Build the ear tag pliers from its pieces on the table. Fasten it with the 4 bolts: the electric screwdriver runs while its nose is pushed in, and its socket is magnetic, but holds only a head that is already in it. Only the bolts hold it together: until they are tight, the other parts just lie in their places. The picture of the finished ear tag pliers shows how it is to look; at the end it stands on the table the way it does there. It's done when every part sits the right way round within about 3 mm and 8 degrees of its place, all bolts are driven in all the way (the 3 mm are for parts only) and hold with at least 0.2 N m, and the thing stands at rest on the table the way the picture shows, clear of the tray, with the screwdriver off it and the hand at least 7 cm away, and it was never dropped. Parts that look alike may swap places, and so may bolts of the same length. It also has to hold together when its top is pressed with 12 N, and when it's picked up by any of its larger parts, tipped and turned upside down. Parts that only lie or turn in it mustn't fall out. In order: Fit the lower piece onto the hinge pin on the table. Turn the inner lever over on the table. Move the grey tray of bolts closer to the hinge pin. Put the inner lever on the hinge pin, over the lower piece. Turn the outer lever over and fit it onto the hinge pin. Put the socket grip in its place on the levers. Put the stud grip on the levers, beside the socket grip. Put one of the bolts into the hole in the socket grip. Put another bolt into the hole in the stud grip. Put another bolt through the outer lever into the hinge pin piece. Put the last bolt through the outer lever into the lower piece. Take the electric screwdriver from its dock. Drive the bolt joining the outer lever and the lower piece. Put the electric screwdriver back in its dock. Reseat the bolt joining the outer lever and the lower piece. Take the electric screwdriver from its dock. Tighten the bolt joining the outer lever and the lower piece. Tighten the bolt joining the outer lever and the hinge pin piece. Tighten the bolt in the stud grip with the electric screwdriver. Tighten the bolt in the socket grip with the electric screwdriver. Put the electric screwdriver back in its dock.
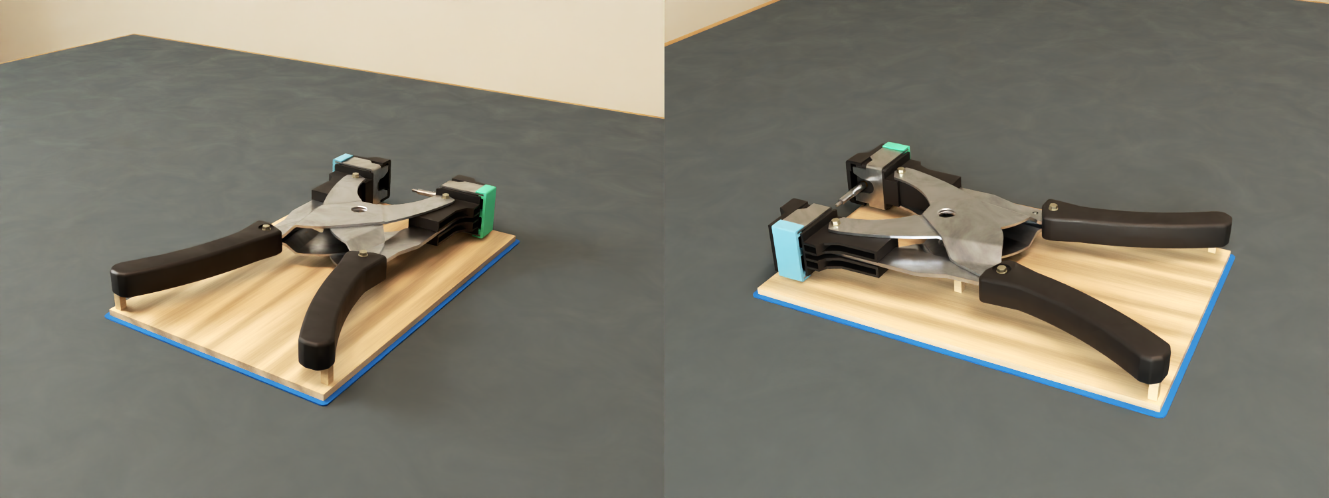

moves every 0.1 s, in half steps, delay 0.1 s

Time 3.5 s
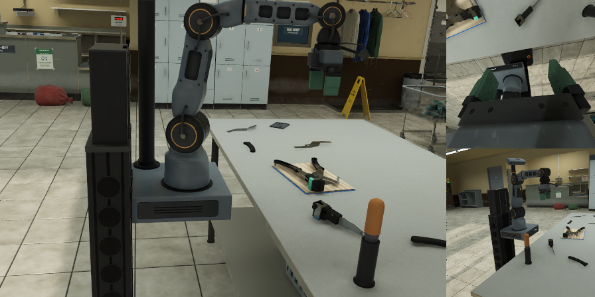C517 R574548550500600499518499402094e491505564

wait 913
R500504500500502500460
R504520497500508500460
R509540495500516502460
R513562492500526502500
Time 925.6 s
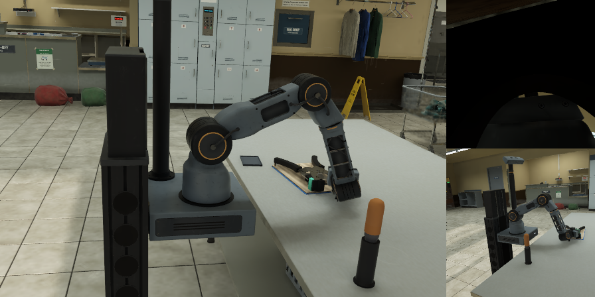C517 R612624615514502599401500514012e566548556

R494470477493496497540
R492466457487494496540
R487464437481490493533
R486464419474486492500
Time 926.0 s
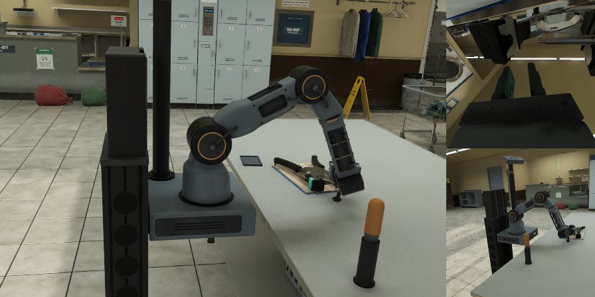C517 R611618610511507599401502511032e563542553

R484466405472484490500
R483468399470482488500
R480470396468482487500
R478472396468482489500
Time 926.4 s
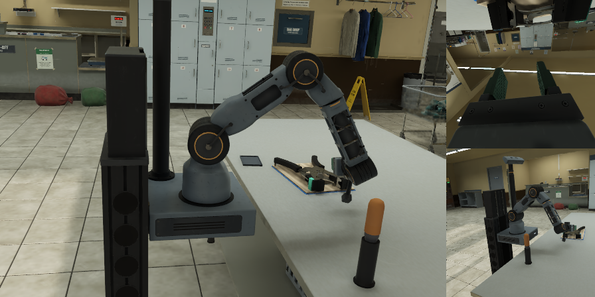C517 R608612594504522597400510502056e556531542

R478474396468482489500
R480472396468482489500
R482472395468482489500
R484472395468482489500
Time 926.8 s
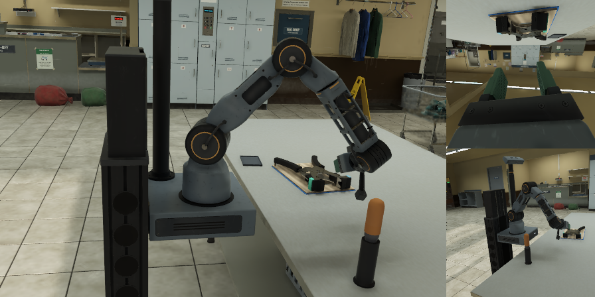C517 R604606569494546588403518484056e547522534

R484472395468482489500
R482470395468482489500
R482470393468482489500
R482470393468482489500
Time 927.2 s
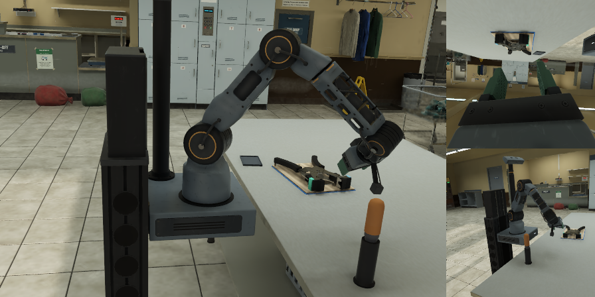C517 R600599547489566575407521468056e539517529

R484472391468482489500
R484470391468482487500
R484468391468482489500
R484466391468482489500
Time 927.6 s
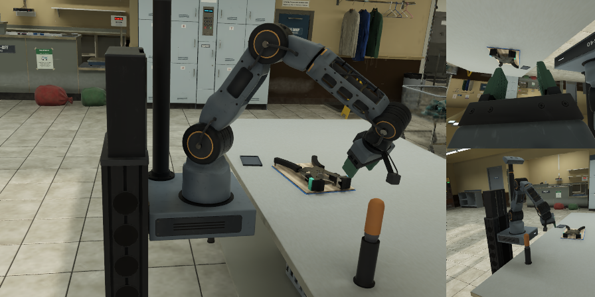C517 R597593525488582557414520453056e533515526

R486470391468482489500
R486472391468482489500
R486472391468482487500
R487476389468482487500
